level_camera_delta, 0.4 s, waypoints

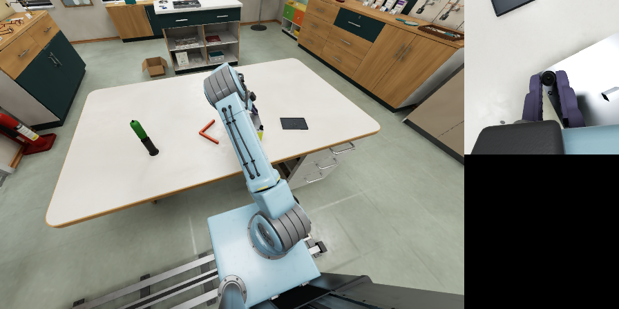R 124 539 674, 62 78 -12, -17 -2 -99, 16. Base. Camera 1408, 0 81 58, 100 0 0

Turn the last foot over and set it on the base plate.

R501500501500500501484 B500500500
